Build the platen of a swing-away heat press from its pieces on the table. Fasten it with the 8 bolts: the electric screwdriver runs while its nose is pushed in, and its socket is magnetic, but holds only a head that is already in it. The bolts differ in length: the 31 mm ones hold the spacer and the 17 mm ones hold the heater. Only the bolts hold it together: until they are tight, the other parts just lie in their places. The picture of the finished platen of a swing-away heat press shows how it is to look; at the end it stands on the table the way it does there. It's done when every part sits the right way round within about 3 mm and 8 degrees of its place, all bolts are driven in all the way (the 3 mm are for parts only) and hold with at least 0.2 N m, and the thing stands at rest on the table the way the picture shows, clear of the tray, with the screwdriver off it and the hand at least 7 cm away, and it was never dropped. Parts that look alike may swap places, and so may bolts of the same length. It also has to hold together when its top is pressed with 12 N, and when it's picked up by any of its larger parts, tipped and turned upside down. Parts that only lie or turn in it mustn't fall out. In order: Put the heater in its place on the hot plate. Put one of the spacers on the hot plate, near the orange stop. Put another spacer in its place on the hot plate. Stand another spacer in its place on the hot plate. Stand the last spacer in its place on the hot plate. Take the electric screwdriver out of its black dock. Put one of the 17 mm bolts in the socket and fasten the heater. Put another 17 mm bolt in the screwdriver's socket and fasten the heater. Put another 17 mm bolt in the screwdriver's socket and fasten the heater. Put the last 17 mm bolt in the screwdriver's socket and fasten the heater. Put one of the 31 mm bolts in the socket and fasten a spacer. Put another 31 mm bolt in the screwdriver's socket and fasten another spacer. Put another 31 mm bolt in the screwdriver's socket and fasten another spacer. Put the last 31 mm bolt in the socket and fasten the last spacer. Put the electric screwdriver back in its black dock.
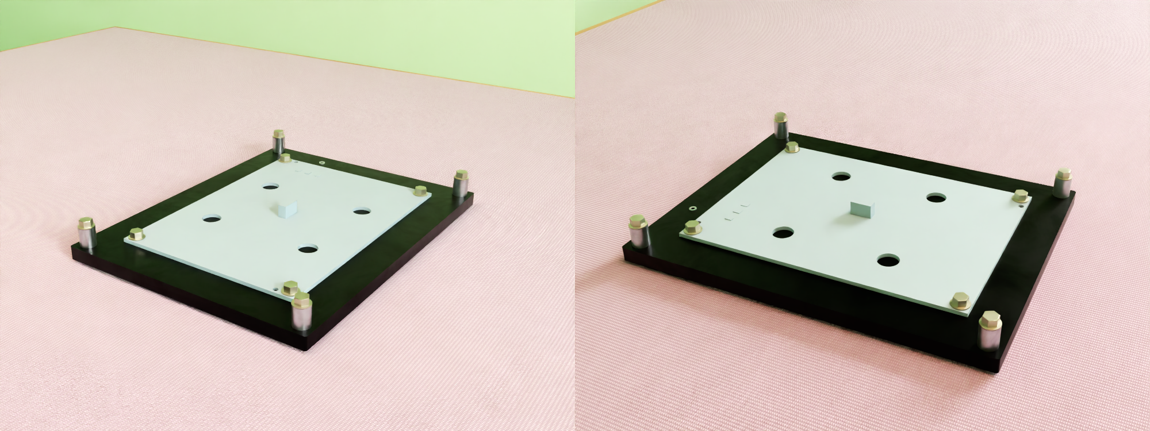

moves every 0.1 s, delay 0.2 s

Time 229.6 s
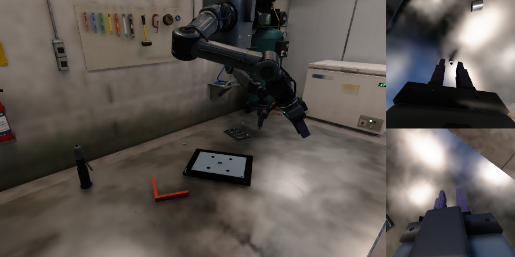C523 R602588438555584500499500400026e494510458 L609645592499600500541500591029e571562669

L499506500
L499505500
L500504500
L501503500
hold
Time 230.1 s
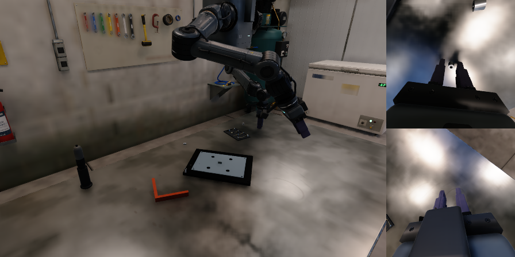C523 R602588438555584500499500400026e494510458 L608648593499600500541500591029e570562668

hold
L500500500500500500471
hold
hold
hold
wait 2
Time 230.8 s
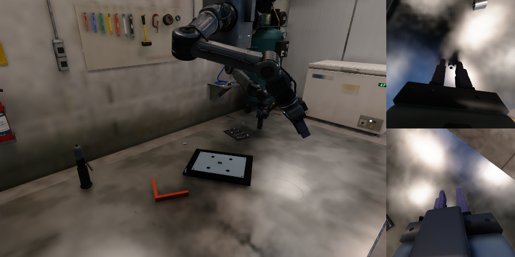C523 R602588438555584500499500400026e494510458 L609649593499600500541500591019e570562668

hold
L500494500
L500486500
L500477501
L500468500
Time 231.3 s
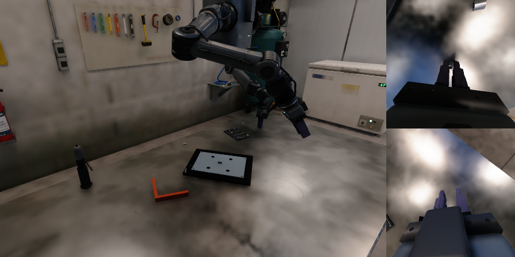C523 R602588437555584500499500400026e494510458 L609647593499600500541500591013e570562668

L501464500
L501463500
L499468500
L499477500
L500487500
